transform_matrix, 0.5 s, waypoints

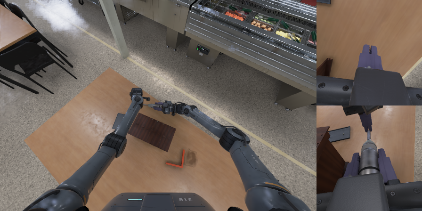R 533 18 141, 25 90 -35, 96 -26 0, 34. L 578 185 93, 5 18 -98, 97 -26 0, 2. Base. Head 0 68. Camera 217 0 937, 37 0 -93, 0 -100 0
right matrix: 0.097 0.964 0.247 0.533 0.341 -0.265 0.902 0.018 0.935 -0.003 -0.355 0.141; gripper: 0.034
left matrix: 0.254 0.966 0.045 0.578 0.949 -0.258 0.179 0.185 0.185 -0.002 -0.983 0.093; gripper: 0.002
base: 0.000 0.000 0.000
head: 0.001 1.186

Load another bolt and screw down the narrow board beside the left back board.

right matrix: 0.096 0.964 0.247 0.533 0.340 -0.265 0.902 0.019 0.935 -0.003 -0.353 0.140; gripper: 0.000
left matrix: 0.255 0.966 0.045 0.579 0.950 -0.259 0.175 0.183 0.181 -0.002 -0.984 0.094; gripper: 0.000
